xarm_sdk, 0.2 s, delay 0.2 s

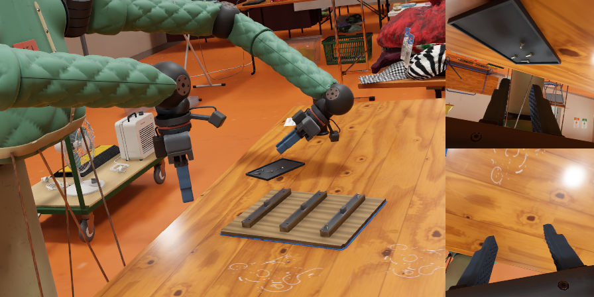R 600 -211 203, 0 -1 -100, 50 -87 1, 60. L 571 433 71, -78 -31 -55, 36 -93 2, 26. Camera 1191 -1273 635, -41 87 -29, 91 38 -15
right.set_servo_cartesian([599.6, -210.8, 202.9, 179.7, 0.0, 30.0])
right.set_gripper_position(462)
left.set_servo_cartesian([571.1, 432.9, 71.1, 178.4, 56.7, 20.1])
left.set_gripper_position(201)

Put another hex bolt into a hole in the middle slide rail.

right.set_servo_cartesian([599.9, -210.9, 201.7, 179.7, 0.1, 30.0])
left.set_servo_cartesian([565.8, 439.1, 45.4, 180.3, 59.1, 22.0])
